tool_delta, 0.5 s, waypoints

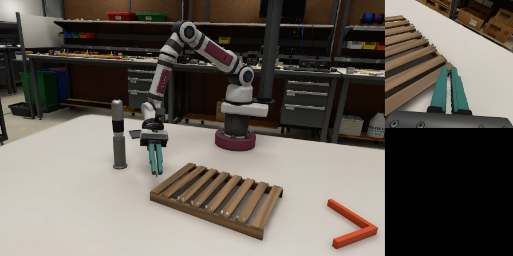R -88 358 714, 18 49 -85, -95 -13 -27, 6. Camera 428, 1 31 95, 100 -3 0

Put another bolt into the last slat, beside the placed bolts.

R526486563515518509499
